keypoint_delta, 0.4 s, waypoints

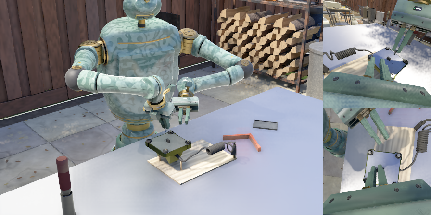R 5 695 1422, 24 90 36, 84 0 -54, 7. L 78 706 1479, -12 36 -92, -99 6 15, 15. Base. Camera 1623, -1 40 92, 100 2 0

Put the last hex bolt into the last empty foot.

R441517480484508484475508496 L499500500 B500500500
